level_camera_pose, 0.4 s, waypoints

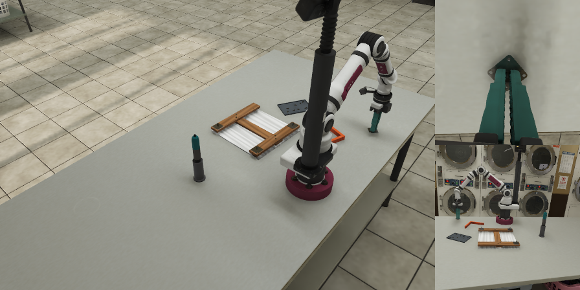R 626 942 1256, 0 100 0, 76 0 65, 5. Camera 975, -3 62 78, 100 5 0
R657736564500600500576500565005

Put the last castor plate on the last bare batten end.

R629728590500600500557500582000
